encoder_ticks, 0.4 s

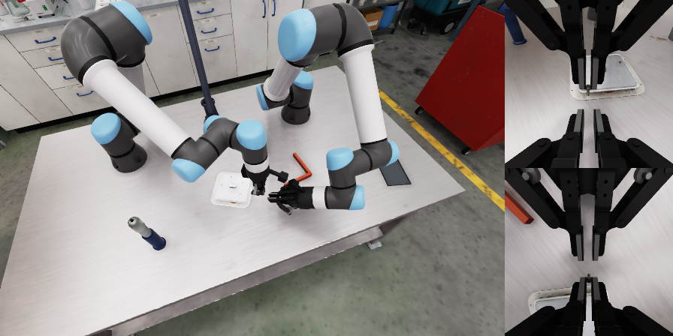R joints 37 25 97 127 89 -18, 482 73 114, 6 7 -100, 82 -58 1, 5. L joints -1 32 101 82 43 30, 511 115 75, -52 -74 -42, -82 57 0, 11. Camera 871 -69 829, -56 16 -81, 33 94 -4
2468,2330,3148,3488,3055,1845,5,2039,2414,3199,2978,2534,2392,11

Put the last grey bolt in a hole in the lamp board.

2444,2263,3259,3530,3053,1822,0,1965,2422,3169,2928,2600,2292,12
